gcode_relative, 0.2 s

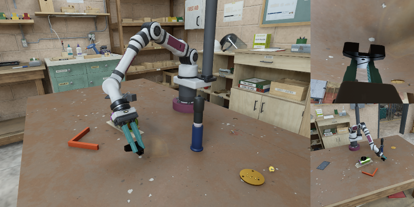R 456 278 52, -6 65 -76, -99 -14 -4, 18. Camera 679 774 408, -48 -80 -35, -85 52 -3

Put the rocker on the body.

G91 G1 X-29.9 Y-30.6 Z5.0 A0.2 B0.9 C1.2 S0.0
